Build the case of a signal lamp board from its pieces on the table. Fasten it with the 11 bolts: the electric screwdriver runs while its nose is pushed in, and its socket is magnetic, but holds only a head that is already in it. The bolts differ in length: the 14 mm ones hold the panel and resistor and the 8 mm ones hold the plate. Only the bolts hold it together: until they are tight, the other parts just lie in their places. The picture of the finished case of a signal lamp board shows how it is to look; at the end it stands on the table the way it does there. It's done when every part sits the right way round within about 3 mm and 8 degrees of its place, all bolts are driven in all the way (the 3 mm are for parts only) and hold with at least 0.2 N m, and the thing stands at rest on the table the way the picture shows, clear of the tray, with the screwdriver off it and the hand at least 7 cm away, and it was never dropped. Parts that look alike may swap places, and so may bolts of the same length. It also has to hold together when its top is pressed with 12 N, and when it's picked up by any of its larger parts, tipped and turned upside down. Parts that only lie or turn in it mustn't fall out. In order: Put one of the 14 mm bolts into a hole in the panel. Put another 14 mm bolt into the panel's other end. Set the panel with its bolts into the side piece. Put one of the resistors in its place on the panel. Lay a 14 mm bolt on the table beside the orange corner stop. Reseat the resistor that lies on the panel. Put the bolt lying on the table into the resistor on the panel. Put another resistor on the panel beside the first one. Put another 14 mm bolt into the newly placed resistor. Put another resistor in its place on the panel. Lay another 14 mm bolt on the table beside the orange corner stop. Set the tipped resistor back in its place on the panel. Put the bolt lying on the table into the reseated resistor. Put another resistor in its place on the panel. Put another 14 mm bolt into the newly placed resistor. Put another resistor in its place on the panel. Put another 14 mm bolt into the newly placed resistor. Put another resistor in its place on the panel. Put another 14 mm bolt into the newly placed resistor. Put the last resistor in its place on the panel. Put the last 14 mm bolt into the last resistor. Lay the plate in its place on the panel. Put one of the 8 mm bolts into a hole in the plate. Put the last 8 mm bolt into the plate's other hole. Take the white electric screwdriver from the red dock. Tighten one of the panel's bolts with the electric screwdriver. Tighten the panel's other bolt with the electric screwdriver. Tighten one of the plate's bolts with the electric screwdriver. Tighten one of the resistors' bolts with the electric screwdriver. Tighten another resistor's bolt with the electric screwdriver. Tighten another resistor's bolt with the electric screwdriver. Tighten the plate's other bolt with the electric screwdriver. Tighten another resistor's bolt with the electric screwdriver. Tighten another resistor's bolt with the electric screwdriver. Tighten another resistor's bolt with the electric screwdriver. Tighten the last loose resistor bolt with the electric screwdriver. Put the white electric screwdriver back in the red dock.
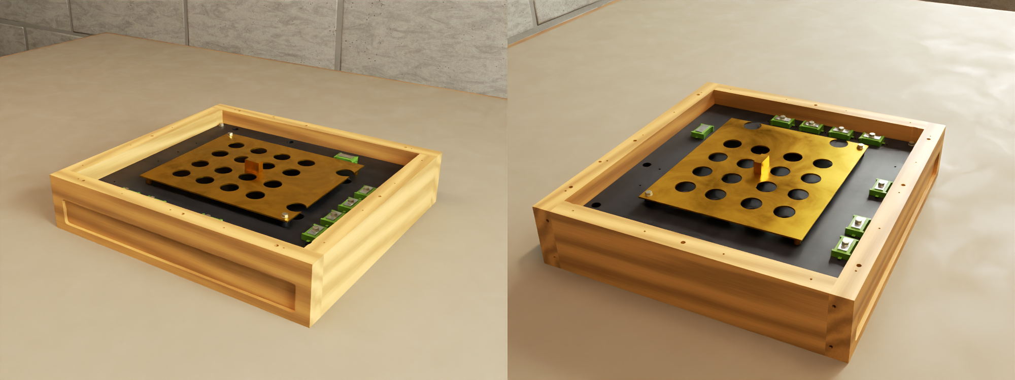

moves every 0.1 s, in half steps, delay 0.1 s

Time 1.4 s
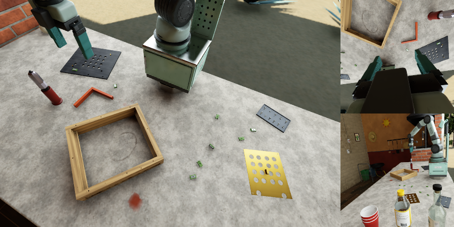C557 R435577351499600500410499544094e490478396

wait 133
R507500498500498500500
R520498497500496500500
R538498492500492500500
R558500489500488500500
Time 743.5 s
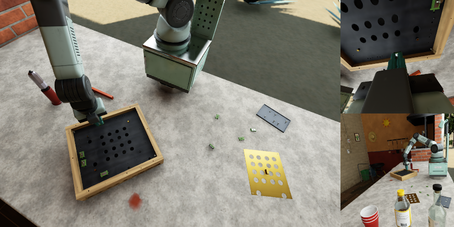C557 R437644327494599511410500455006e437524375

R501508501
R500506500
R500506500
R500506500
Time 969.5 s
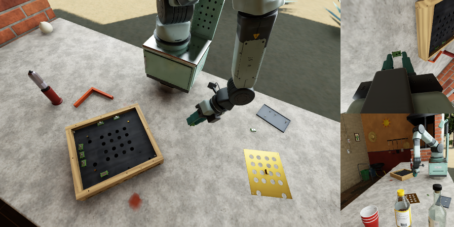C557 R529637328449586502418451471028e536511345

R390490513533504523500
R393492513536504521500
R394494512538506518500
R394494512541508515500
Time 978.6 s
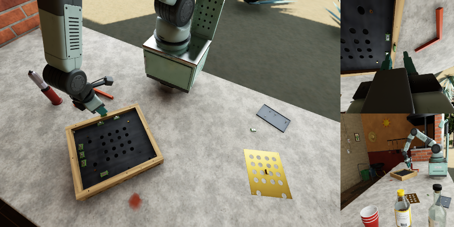C557 R440634337505598521433487573034e461508361

R500500500466550481500e436496586
R500500500468550478500
R500502500468548475497
R500502500470550471500
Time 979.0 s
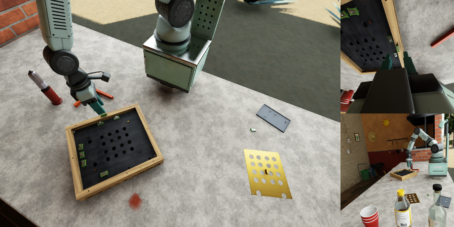C557 R440634337521597492466515593034e449507378

R500500500473548468507
R500500500473546465500
R501500501472544462500
R500498500475542459500
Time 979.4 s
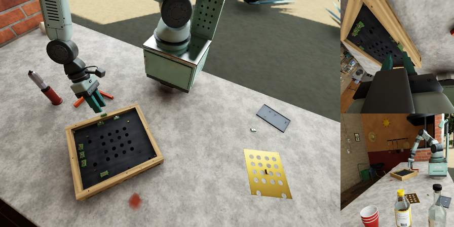C557 R439634337533586461508538592031e435515401

R499498501477540455500
R499500501477538452500
R499502501477534452500e473598597
R497502503478532451500
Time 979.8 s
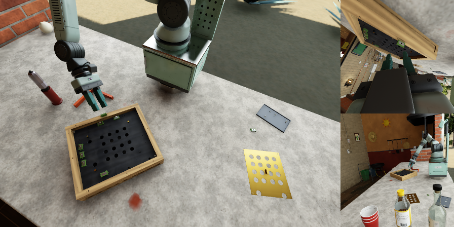C557 R439634338542564436549544576031e426531423

R497502506478530445500
R499504504478524445500
R497510506479520444500
R496516507479518441500
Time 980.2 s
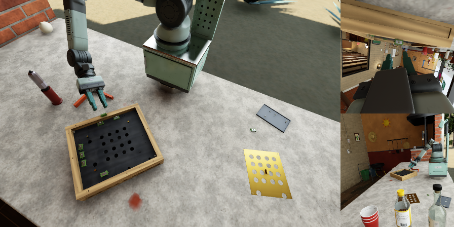C557 R438634339546534418578529556031e423552439

R496520507481514448500
R497524506487508465500
R500524503493504479500
R500516500497502489500
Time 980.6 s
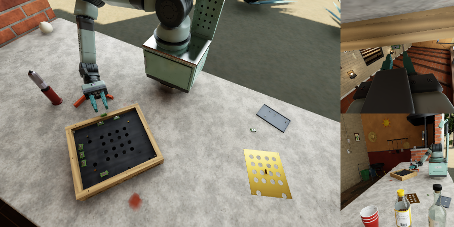C557 R438639340544506411589504545031e423572443

R500506500499500496500
R500502500
hold
hold
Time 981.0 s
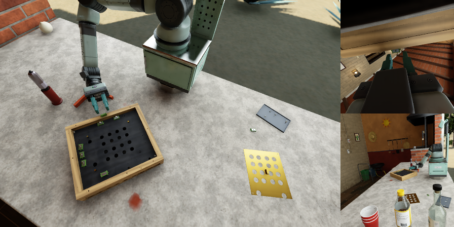C557 R438641340544502410590500544031e423576442

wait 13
R500500497
R501504493500498500500
R504506490500496500500
R504504490500496500500
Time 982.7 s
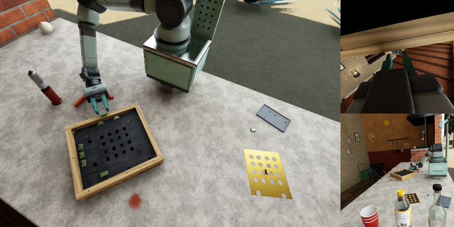C557 R438641339545502411589500545031e423576442

R503502491
R504502493500498500500
R503502494
R501502496
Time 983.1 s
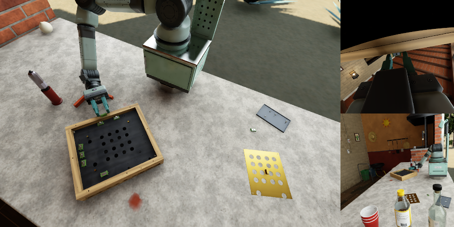C557 R439642337547502412588500547031e422577439

R500500497
R501500499
hold
hold
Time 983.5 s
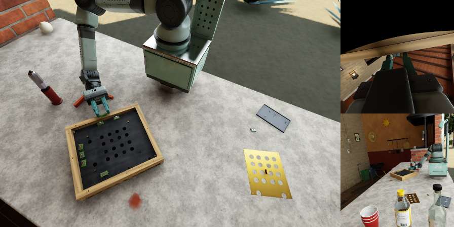C557 R439642337547502412588500547031e422577439

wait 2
R500500500500500500494
hold
R500500500500500500494
hold
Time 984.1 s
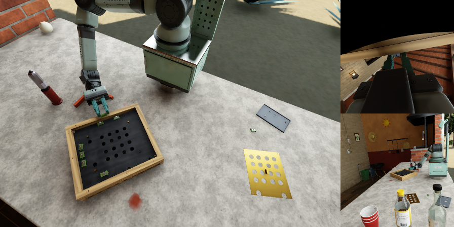C557 R439642337547502412588500547022e422577439

R500500500500500500494
hold
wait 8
R500496500
R500484500
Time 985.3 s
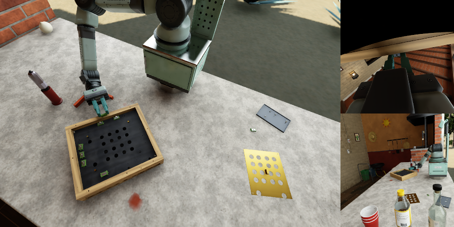C557 R439642337547502412588500547022e422577439

R501474499504500501500
R510470496517498505500
R520474494531496511500
R527488495543494516500e497390469
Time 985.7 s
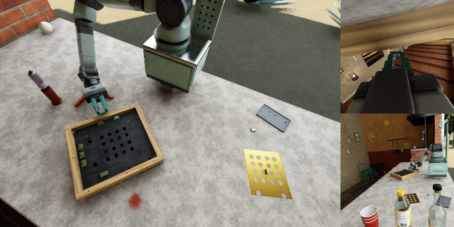C557 R440637336547508412588499547022e422570439

R531502497551494519500
R531508497554494522500
R531508497556494523500
R528508500554496525500
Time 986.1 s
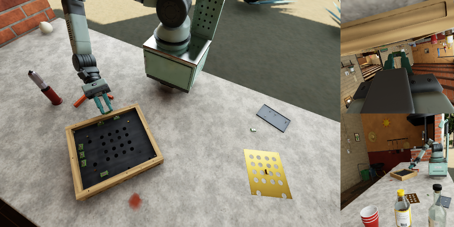C557 R446637335547545424587494549022e422545428

R530510501554496527500
R528512502553498529500
R527510504551500530500
R523508505546500527500
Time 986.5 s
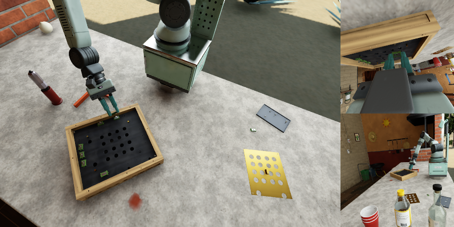C557 R453639335536579450587491548022e431520403

R520508505541500526500e599440365
R517508505537500525500
R517508505533500523500e611472382
R517508505533500523500e617484390
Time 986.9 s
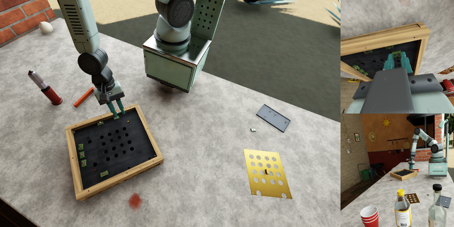C557 R457640337517596478589494545022e452507374

R513512504527500521500
R510514504522500518500
R507512504514500511500
R503506503507500507500
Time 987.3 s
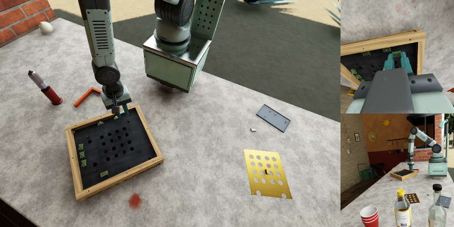C557 R460643337502600497590499544022e474505354

R500502500503500503500
hold
hold
hold
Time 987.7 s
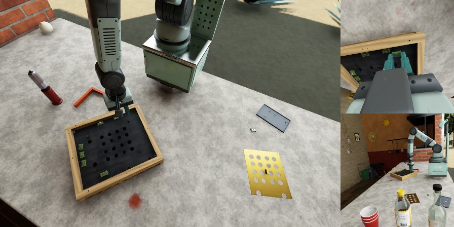C557 R460643338499600501590500544022e479506351

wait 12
R501502501
R500506503
R500510503
R499512501501500501500
R499512504
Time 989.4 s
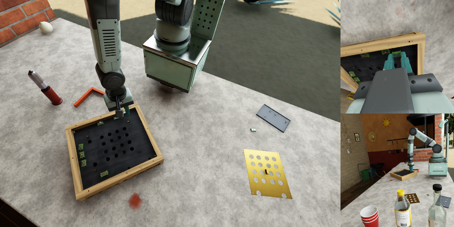C557 R460645338499600501590500544022e477507350

R499510504
R500508503
R499508501
R499510501
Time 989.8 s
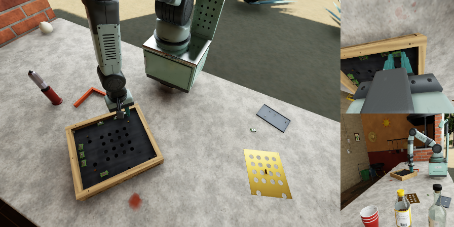C557 R460647339499600502590500544022e476509349

R500510500
R501508501
R500506500
R500504500
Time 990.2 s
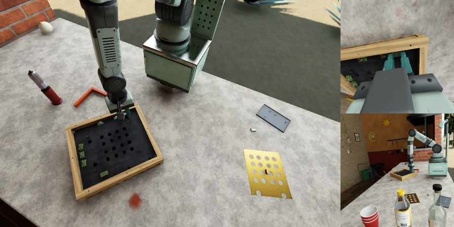C557 R460649339499600502590501544022e475511348

R500504500
R500504500
R500504500
R500504500
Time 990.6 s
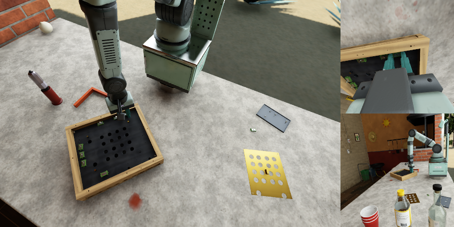C557 R460650339499600502590500544022e474511348

R501504501501500499500
R500500500500500500500
hold
hold
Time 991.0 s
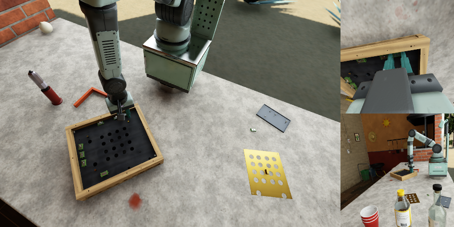C557 R460650339499600502590500544022e474512348

hold
hold
hold
hold
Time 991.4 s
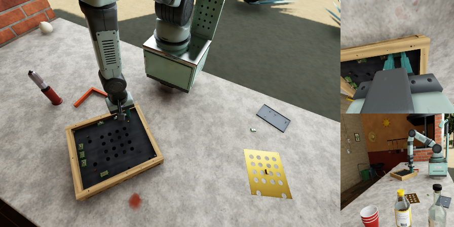C557 R460650339499600502590501544022e474512348

hold
hold
R500502500501500499500
hold
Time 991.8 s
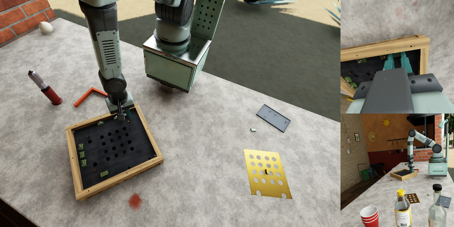C557 R460650339499600502590501544022e474512348

hold
hold
hold
hold
hold
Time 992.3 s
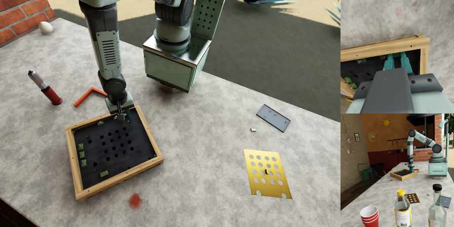C557 R460650339499600502590500544022e474512348

hold
hold
hold
hold
hold
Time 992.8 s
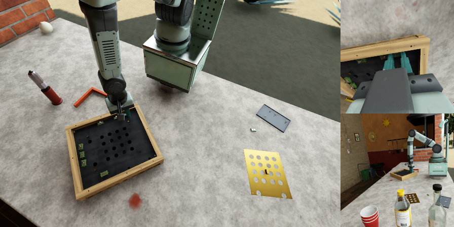C557 R460650339499600502590500544022e474512348

hold
hold
hold
hold
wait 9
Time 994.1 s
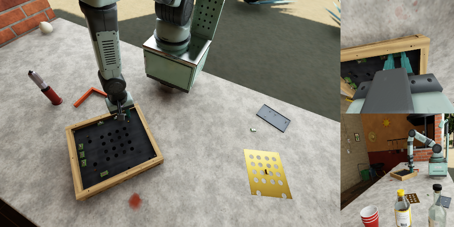C557 R460650339499600502590500544022e474512348

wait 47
R500500500
hold
R500500500500500500514
R500500500500500500503
hold
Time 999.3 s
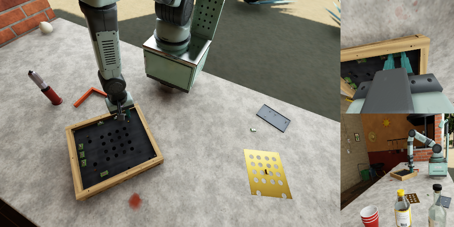C557 R460650339499600502590500544027e474512348

R496492499499500501494
R503482500
R514466500500496500500
R530456504501492501500
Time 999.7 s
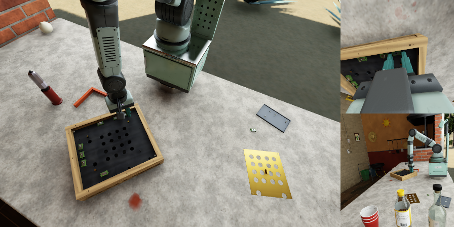C557 R460647339499600502589500545025e476510349

R560460510503484503500
R587474517504478501503
R597484521504474501496
R601488522504470504500
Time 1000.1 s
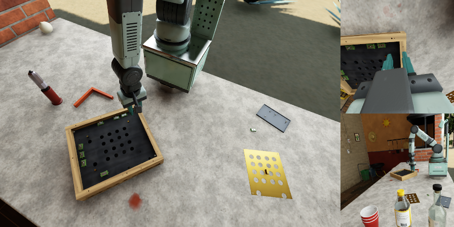C557 R475640341497600504583500556028e488502350

R602490521504468504494
R602492518504470504496
R604492517504468504500
R604494517504468504500
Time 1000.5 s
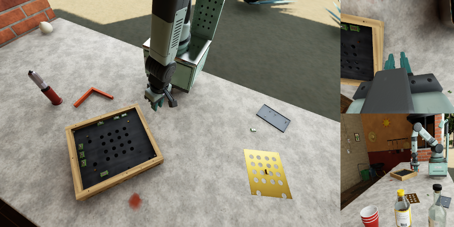C557 R498638346493600505567501574019e509499350

R605496518504466504500
R602498515503466503497
R603498514501466504507
R605500509503464506500
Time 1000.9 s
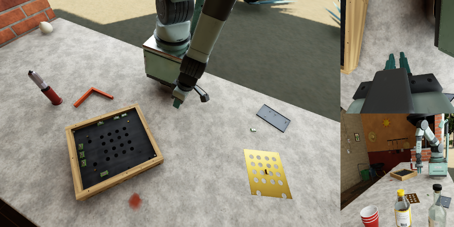C557 R521637349488599505546501589016e534499356

R605500507503464506500
R606502508501466504497
R603504505501466504500
R603506502500466506496
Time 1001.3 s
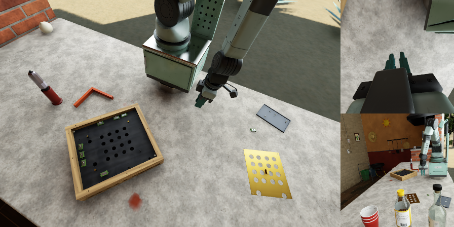C557 R544637351482598503520501598016e559501371

R603504500500468506506e563524564
R603504500500468506500
R607504498500468506500
R606506497500468506500
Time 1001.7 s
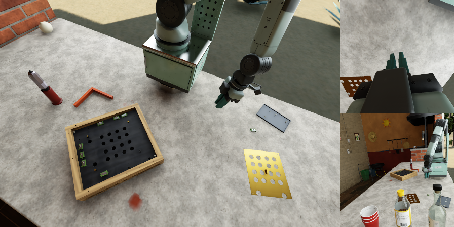C557 R567638351477597498495501600012e574507386

R605506498499470504500
R606508502499470504503
R606510502499472504500e527534515
R603510500499472504495e520532494
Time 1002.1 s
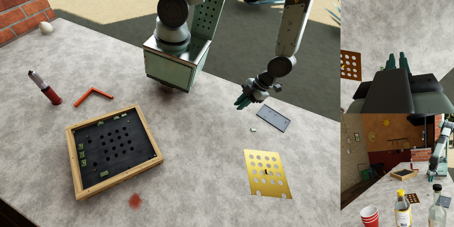C557 R590640351474596492472501596015e584515396

R606512500500472503500e521536493
R608512501500474503500e525544494
R603514502497476503500e525548494
R603516505497476503500
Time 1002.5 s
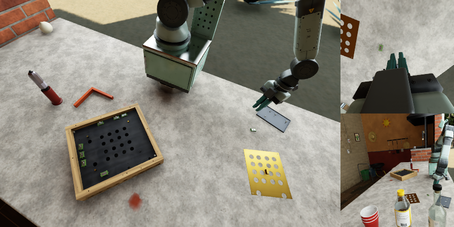C557 R614642351473595486453500588010e589523395

R605520507497476503500e527566495
R602524510499478501500
R588528507499482501500e524576493
R575532509499484501500
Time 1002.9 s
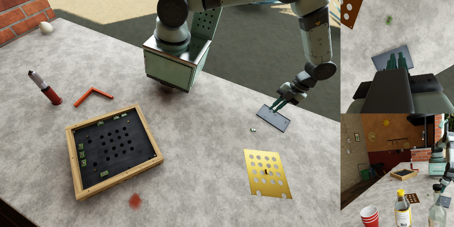C557 R637647352474594480439500579010e595538394

R550528503497488500500
R528522502
R514512503500498500500
R507506501
